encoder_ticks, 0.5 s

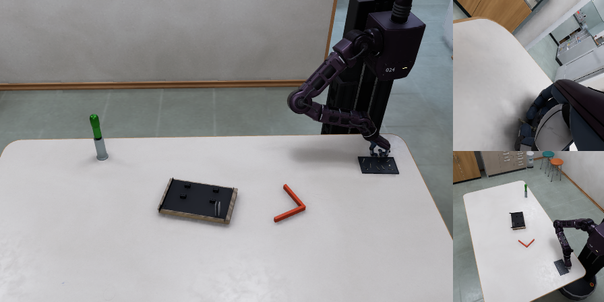R joints 15 55 -71 129 23 -43 -3, 262 -72 2, 15 -3 -99, 25 97 1, 2, tips 15 28 90, 15 50 91, 6 36 62, -8 33 56, -18 33 50. Torso joints 686. Base. Camera 1550 -1028 1328, -73 17 -66, 22 97 1
2217,2670,1241,3518,2309,1557,2019,2,15,28,90,15,50,91,6,36,62,-8,33,56,-18,33,50,686,0,0,2048

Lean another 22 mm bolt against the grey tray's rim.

2199,2668,1297,3572,2297,1482,2126,2,15,28,90,15,50,91,6,36,62,-8,33,56,-18,33,50,686,0,0,2048
